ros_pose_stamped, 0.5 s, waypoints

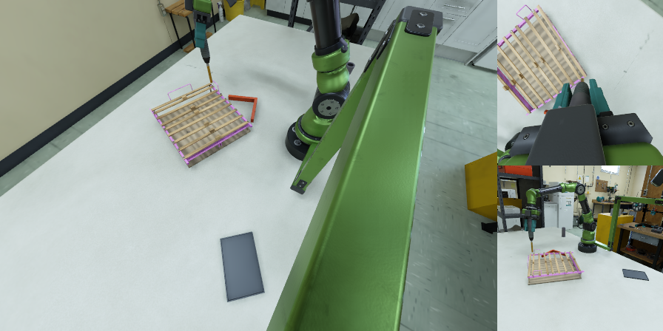R 482 -47 227, 22 20 -96, 67 -74 0, 34. Camera 12 444 528, 23 -41 -88, -87 -49 0
pose: {position: {x: 0.4823, y: -0.0467, z: 0.2272}, orientation: {x: -0.922, y: -0.357, z: -0.139, w: 0.055}}
gripper: {position: 0.0341}

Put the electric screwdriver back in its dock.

pose: {position: {x: 0.4071, y: -0.2227, z: 0.2718}, orientation: {x: -0.963, y: -0.223, z: -0.149, w: 0.033}}
gripper: {position: 0.0000}
